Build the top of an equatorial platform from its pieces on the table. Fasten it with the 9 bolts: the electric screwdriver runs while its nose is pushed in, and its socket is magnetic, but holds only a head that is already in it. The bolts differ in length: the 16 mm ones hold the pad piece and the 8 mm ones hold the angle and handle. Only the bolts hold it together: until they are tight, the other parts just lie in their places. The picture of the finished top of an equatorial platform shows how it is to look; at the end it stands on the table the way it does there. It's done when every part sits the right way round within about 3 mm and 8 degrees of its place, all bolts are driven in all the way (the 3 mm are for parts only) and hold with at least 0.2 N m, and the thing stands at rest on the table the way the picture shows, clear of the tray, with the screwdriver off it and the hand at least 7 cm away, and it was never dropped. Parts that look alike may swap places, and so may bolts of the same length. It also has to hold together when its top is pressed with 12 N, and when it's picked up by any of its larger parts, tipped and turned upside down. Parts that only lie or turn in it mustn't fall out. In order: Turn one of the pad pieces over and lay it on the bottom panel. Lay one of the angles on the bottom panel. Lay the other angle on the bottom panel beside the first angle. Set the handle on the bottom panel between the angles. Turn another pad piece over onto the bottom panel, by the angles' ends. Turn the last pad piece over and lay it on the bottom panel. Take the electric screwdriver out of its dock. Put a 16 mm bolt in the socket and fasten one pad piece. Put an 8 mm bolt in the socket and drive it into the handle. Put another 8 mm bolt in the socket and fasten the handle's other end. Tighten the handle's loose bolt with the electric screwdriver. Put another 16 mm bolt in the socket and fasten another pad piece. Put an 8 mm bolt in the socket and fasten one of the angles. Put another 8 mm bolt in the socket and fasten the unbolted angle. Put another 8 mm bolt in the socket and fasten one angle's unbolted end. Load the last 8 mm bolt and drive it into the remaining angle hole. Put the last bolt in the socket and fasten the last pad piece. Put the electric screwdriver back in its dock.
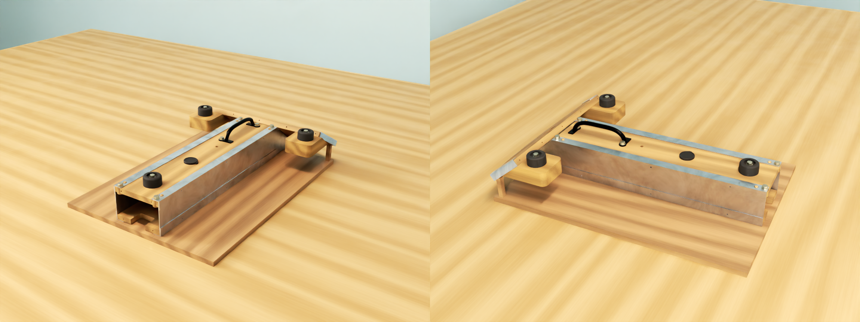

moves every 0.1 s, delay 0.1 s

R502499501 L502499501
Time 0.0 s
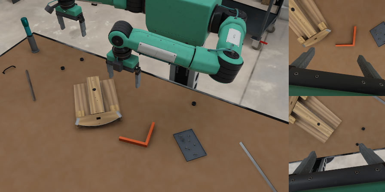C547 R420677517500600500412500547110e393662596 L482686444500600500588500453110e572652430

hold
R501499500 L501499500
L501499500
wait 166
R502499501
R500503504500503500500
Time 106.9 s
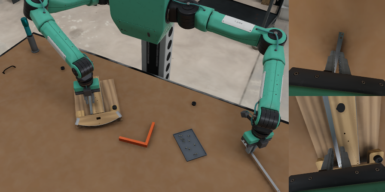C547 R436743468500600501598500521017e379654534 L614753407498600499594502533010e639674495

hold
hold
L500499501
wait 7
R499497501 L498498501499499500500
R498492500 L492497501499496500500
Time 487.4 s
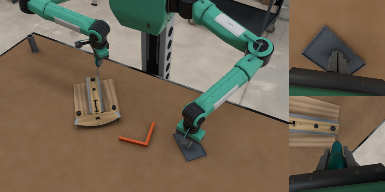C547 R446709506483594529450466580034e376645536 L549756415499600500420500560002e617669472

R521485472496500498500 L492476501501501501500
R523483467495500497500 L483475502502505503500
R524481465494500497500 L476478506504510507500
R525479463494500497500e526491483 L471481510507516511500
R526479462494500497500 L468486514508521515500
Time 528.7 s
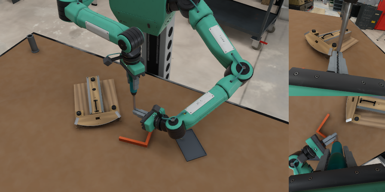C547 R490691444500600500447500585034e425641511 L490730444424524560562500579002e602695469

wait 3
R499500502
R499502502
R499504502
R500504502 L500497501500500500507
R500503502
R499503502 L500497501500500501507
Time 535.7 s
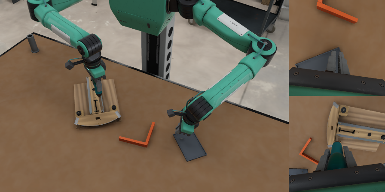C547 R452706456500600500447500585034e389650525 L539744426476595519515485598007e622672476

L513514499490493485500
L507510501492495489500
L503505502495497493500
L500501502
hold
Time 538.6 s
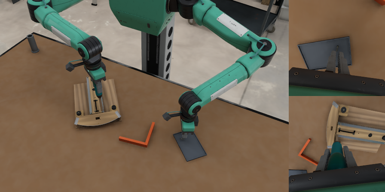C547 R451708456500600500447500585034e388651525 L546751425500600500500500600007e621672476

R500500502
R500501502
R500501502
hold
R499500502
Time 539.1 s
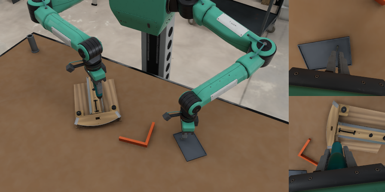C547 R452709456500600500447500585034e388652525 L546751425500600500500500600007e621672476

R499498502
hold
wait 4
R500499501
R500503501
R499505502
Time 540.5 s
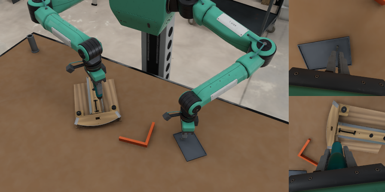C547 R451710456501600500447500585034e388652525 L546751425500600500500500600007e621672476

hold
hold
hold
hold
hold
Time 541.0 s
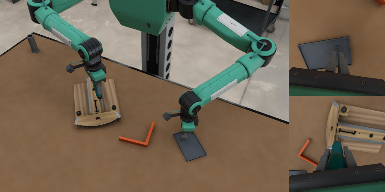C547 R451710456501600500447500585034e388652525 L546751425500600500500500600007e621672476

hold
hold
R499503502
hold
hold
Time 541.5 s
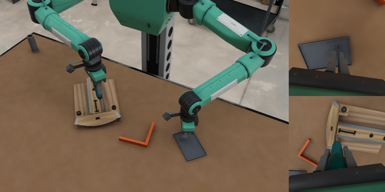C547 R451710456501600500447500585034e388652525 L546751425500600500500500600007e621672476

hold
hold
hold
hold
hold
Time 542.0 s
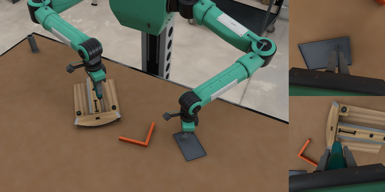C547 R451710456501600500447500585034e388652525 L546751425500600500500500600007e621672476

R499503502
hold
hold
hold
hold
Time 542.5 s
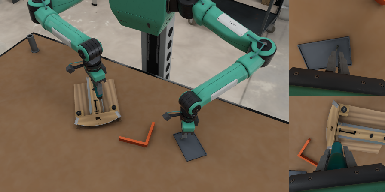C547 R451711456501600500447501585034e388652525 L546751425500600500500500600007e621672476

hold
R499503502
hold
hold
R499502502501501500500
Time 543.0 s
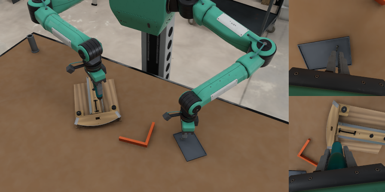C547 R451711456501600500447501585034e388653525 L546751425500600500500500600007e621672476

hold
R500503502
hold
hold
hold
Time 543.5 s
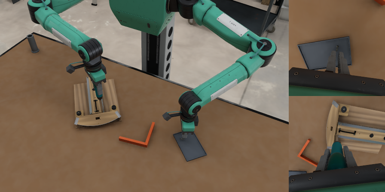C547 R452711456501600500447500585034e388653525 L546751425500600500500500600007e621672476

hold
hold
hold
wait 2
Re501520499
R499501502 Le498501499
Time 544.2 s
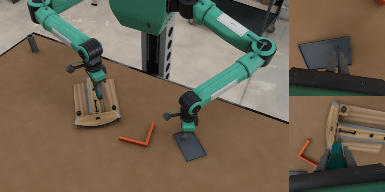C547 R452711456500600500447500585034e388653525 L546750425500600500500500600007e621672476

R499501501e501509499
R499499501
R500499502
R497499507496500498500
R493501513491500494500
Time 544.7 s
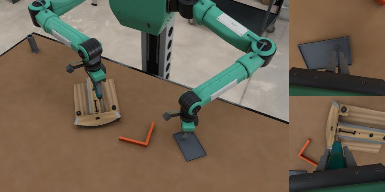C547 R451710456501600500447501585034e388656525 L546751425500600500500500600007e621672476

R489502517487500491500
R489503518485500490500
R490504517486500491500
R492504514488500492500
R495501508493500495500
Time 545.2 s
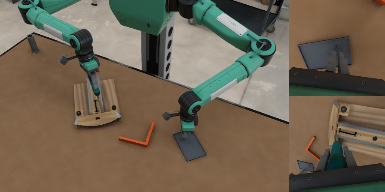C547 R446711465516596475450529581034e371662540 L546750425500600500501500600007e621672476

R498497504
R499493503
R499490504
R498490504
hold
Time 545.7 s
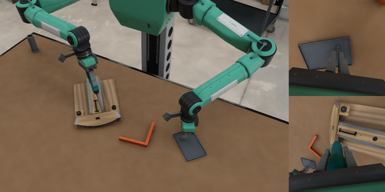C547 R445710466518594472450534580034e367663545 L546751425500600500500500600007e621672476

hold
hold
hold
hold
R500498502499500500500
hold
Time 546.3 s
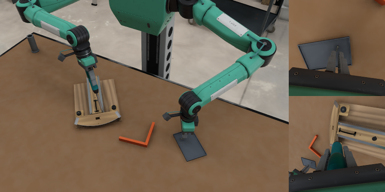C547 R445709467518594472450534580034e366663545 L546751425500600500500500600007e621672476

hold
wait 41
L500501501
L500503502500501500500
L500504502
L500504501500501500500
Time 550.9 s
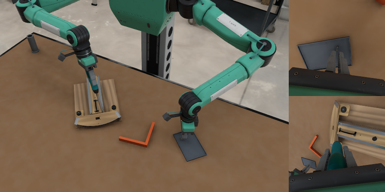C547 R445709467518594471450534580034e366663545 L546752425499600500501500600007e621673476

L500504501
L500504501499501500500
L500504501
L500504501
L500504501
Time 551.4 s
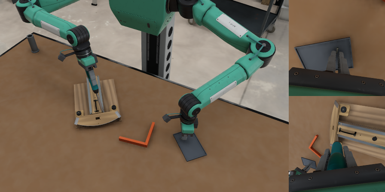C547 R445709467518594471450534580034e366663545 L546754425499600499503501600007e621673476

L500504501
L500503501
L500502501
L499502501
hold
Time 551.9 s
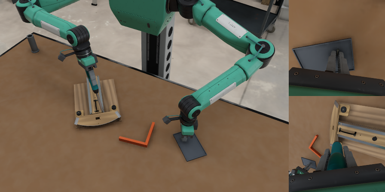C547 R445709467518594471450534580034e366663545 L546757425499600499503501600007e620674476

L499501502
L500501502
L500499501
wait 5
L500499502500500500497
hold
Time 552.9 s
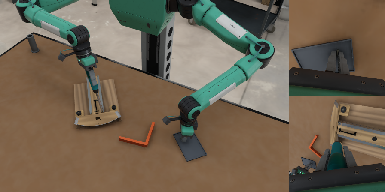C547 R445709467518594471450534580034e366663545 L546758425499600499503501600007e620674475

hold
hold
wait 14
R500498501 L499498501
R504496499501500500500 L500494501
R509493497502500501500 L500489500
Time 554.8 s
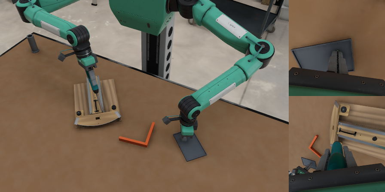C547 R445709466518594472450534580034e366663545 L546757425499600500503500600002e620674476

R516488493503500502500 L498482500
R523485489504500503500 L494476500
R529481486505500504500 L484473500502502503500
R532478484505500504500 L474474502505504507500
R534475483506500504500 L466480507509507512500
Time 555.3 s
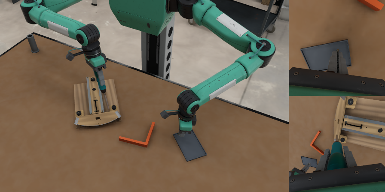C547 R457703460513597479449525582034e377658534 L541747424496600502505498600002e620672475

R535474483506500504500 L461484512512510518500
R536473484506500504500 L460488515515512524500
R537473484506500504500 L459489516516513528500
R536475483506500504500 L458490517515513531500
R533479483506500504500 L458490518514512532500
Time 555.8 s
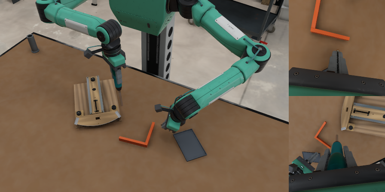C547 R476689450506600492447510585034e401647518 L521740431461587530529481594002e615676472

R527486486504500503500 L459490518513511533500
R522491489503500502500 L460489518512510534500
R514498493502500502500 L462488518511508533500e482530498
R509502497502500501500 L465488517510506532500
R504503500501500501500 L472489514508504528500
